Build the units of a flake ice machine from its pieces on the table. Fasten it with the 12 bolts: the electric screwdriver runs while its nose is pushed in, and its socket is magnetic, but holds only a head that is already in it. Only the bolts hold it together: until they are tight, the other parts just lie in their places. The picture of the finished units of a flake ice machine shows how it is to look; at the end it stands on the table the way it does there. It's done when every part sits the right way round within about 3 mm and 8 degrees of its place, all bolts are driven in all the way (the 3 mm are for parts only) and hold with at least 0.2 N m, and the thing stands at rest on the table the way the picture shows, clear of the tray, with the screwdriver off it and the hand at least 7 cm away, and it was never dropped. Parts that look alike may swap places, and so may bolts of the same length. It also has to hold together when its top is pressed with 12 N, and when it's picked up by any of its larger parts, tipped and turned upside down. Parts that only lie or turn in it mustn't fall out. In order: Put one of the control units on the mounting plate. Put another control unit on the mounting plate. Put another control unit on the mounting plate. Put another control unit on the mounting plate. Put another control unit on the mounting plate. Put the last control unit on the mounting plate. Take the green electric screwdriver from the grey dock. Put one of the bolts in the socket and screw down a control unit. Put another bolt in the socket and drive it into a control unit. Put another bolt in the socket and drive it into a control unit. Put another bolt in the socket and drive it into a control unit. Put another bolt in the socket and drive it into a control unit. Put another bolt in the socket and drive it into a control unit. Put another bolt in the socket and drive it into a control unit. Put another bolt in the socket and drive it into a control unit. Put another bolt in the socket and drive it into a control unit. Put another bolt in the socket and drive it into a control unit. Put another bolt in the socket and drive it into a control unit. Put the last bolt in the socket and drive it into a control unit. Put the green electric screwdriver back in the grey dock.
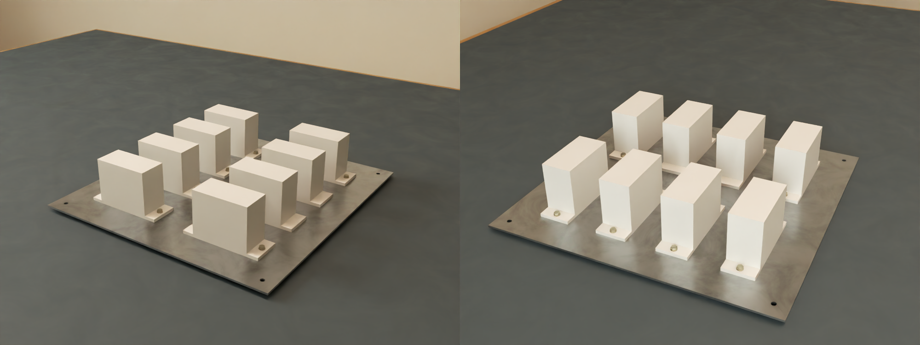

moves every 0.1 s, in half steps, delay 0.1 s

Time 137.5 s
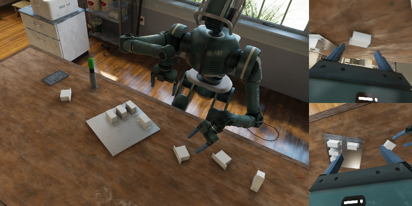C543 R520707498503600499584497446110e471674552 L557755450434572478532500405088e650753497

L473546492
L476538493
L478528494
L481520495
L488512495
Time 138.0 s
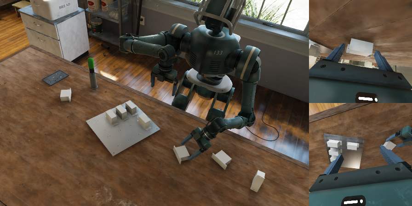C543 R520707498503600499584497446110e471674552 L550765449434572478533500406088e643757503

L494506497
hold
hold
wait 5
L500500500500500500460
L500500500500500500460
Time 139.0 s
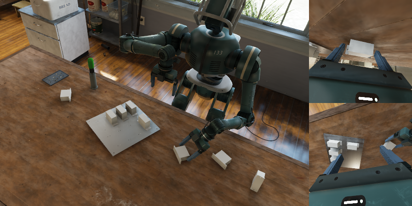C543 R520707498503600499584497446110e471674552 L549766448434572477533500406088e641757503

L500500500500500500460
L500500500500500500460
L500500500500500500460
L500500500500500500490
L500500500500500500490
L500490500500500500490
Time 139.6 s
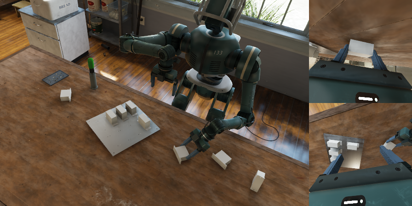C543 R520707498503600499584497446110e471674552 L549766448434572477533500406066e641757503

L500478500
L500460500
L500450500
L500454500
L500468500
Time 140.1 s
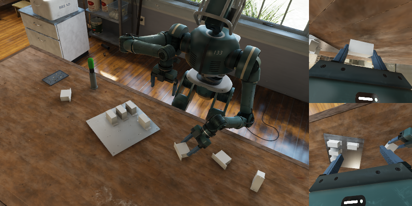C543 R520707498503600499584497446110e471674552 L549758448435572477533500406066e640756500

L498484501
hold
hold
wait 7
L502498499498502501500
L506498494493506499500
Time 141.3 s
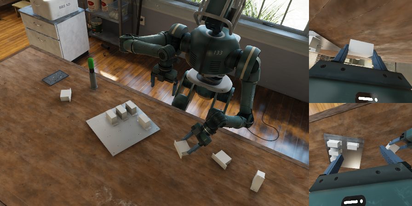C543 R520707498503600499584497446110e471674552 L549755448435572477533500406066e639755499

L512496489484514495500
L521492479472526490500
L527490471460536486500
L533490464454544482500
L536488462450548480500
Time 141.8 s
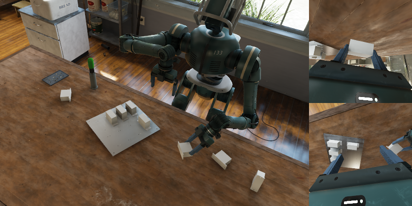C543 R520707498503600499584497446110e471674552 L553754444435572475515480403066e645752494

L538486461447548479500
L539486463446548477500
L538486461446550477500
L538488461448550476500
L537488459448550476500
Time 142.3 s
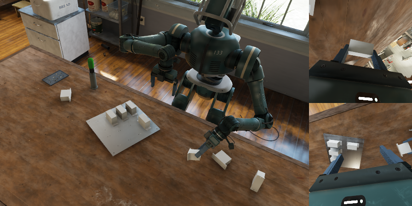C543 R520707498503600499584497446110e471674552 L562751435437571469467440427066e658742484

L537488459447550474500
L538488461449550473500
L538488461449548473500
L538486461449548473500
L538488461450550471500
